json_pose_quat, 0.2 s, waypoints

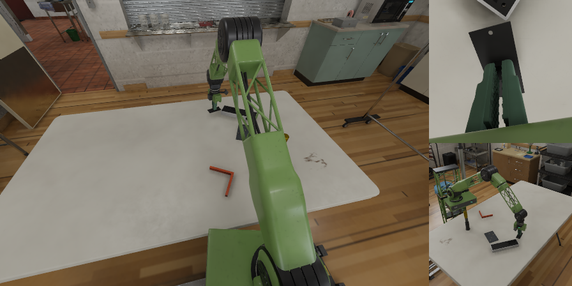R 973 230 48, 0 1 -100, -87 -49 -1, 7. Base. Head 2 48. Camera 19 197 747, 67 2 -74, 3 -100 0
{"arm": {"position": [0.973, 0.230, 0.048], "rotation": [0.005, -0.862, 0.507, 0.002], "gripper": 0.007}, "base": [0.000, 0.000, 0.000], "head": [0.034, 0.836]}

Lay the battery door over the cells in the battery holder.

{"arm": {"position": [0.975, 0.209, 0.049], "rotation": [0.002, -0.799, 0.601, -0.001], "gripper": 0.000}}
